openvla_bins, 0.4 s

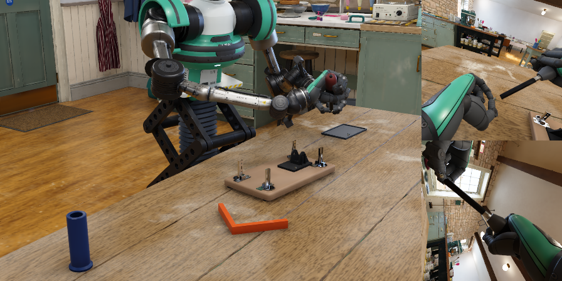R 406 -139 1625, 97 18 -19, 25 -85 47, 0, tips 35 63 103, 20 37 70, 6 35 70, -9 31 66, -21 29 64. L 380 -84 1790, -3 80 -60, -98 11 19, 0, tips 18 -41 105, 19 -54 107, 7 -44 67, -10 -42 59, -21 -40 54. Base. Camera 594, -1 -95 -31

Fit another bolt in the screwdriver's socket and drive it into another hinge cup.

128 128 128 128 128 128 0 128 128 128 128 128 128 128 128 128 127 128 129 128 128 128 127 128 126 135 112 155 0 128 128 128 128 128 128 128 127 126 128 128 128 128 127 127 128 128 128
